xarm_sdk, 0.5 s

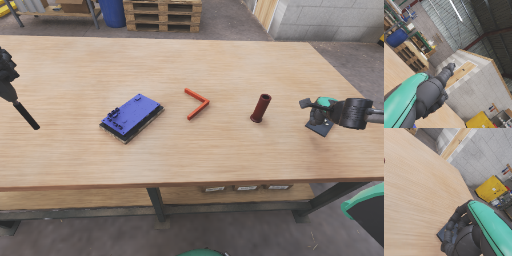R 420 -589 67, 15 -18 -97, 75 -62 23, 0, tips 18 40 106, 19 54 107, 7 45 63, -10 43 56, -22 42 51. L 559 193 329, 9 -99 12, -99 -11 -12, 0, tips 67 -95 80, 21 -44 79, 5 -40 76, -11 -38 74, -29 -46 76. Base. Head -18 42. Camera 139 -26 517, 61 -23 -76, -31 -95 4
right.set_servo_cartesian([419.9, -588.7, 67.2, 166.6, 2.3, 49.6])
right.set_gripper_position(0)
right.move_thumb(18.0, 40.3, 105.7)
right.move_index(19.1, 54.4, 107.1)
right.move_middle(6.6, 44.9, 62.8)
right.move_ring(-9.9, 42.5, 56.0)
right.move_little(-21.7, 41.6, 51.0)
left.set_servo_cartesian([559.0, 193.0, 329.4, -47.3, -80.2, 143.0])
left.set_gripper_position(0)
left.move_thumb(66.6, -94.8, 79.5)
left.move_index(21.4, -43.5, 79.4)
left.move_middle(4.9, -39.6, 76.2)
left.move_ring(-11.4, -38.3, 74.0)
left.move_little(-28.8, -46.1, 75.8)
base.move(0.0, 0.0, 0.0)
head.move(-18.1, 41.9)

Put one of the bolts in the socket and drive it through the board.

right.set_servo_cartesian([431.2, -541.0, 76.0, 155.2, 6.7, 57.0])
right.move_thumb(19.2, 52.3, 98.7)
right.move_index(22.1, 41.3, 98.0)
right.move_middle(6.6, 44.1, 63.4)
right.move_ring(-10.1, 42.1, 56.2)
right.move_little(-21.4, 41.3, 51.4)
left.set_servo_cartesian([558.8, 192.9, 329.9, -48.8, -80.4, 144.5])
left.set_gripper_position(2)
left.move_thumb(64.8, -95.2, 79.9)
left.move_index(21.5, -44.0, 76.4)
left.move_middle(4.9, -40.3, 71.6)
left.move_ring(-11.4, -38.7, 70.2)
left.move_little(-28.9, -45.9, 74.7)
